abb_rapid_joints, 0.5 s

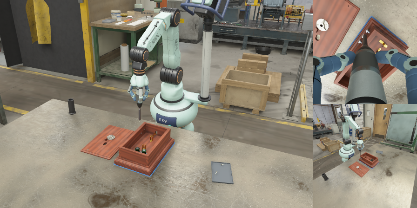R joints 5 -5 113 0 62 -99, 354 -35 250, -1 -1 -100, -6 100 -1, 29, tips 0 -24 144, 21 13 145, -17 8 143. Torso joints 180. Base. Camera 1558 566 907, -82 -34 -45, -39 92 2
MoveAbsJ [5.3,-5.1,113.2,0.1,61.5,-99.0], vmax, fine, tool0;
g_MoveTo 29.2;
Set_thumb [0.0,-23.8,144.2];
Set_index [21.2,13.4,145.2];
Set_middle [-16.9,8.5,143.1];
Set_torso [180.0];
Set_base [0.0,0.0,0.0];

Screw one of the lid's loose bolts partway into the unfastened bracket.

MoveAbsJ [-7.3,-1.1,110.8,-2.5,59.8,-118.0], vmax, fine, tool0;
g_MoveTo 14.2;
Set_thumb [0.0,-7.8,137.1];
Set_index [-1.7,-1.4,131.3];
Set_middle [1.0,0.2,133.0];
